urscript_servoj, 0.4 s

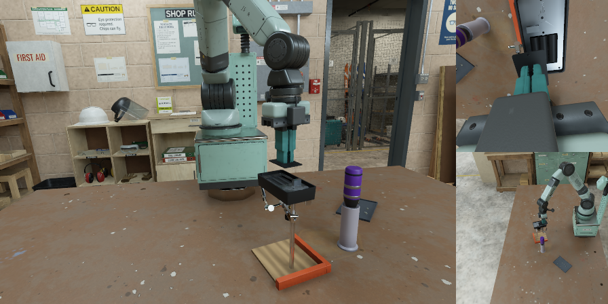R joints 13 29 38 118 -26 42 23, 393 95 243, -1 0 -100, 31 -95 -1, 7. Camera 917 -73 391, -97 7 -24, 8 100 -4
servoj([0.2251, 0.5053, 0.6602, 2.0564, -0.4546, 0.7273, 0.3968])
rq_move(237)

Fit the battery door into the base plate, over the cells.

servoj([0.2333, 0.5552, 0.6175, 1.9987, -0.4697, 0.7330, 0.3943])
rq_move(255)
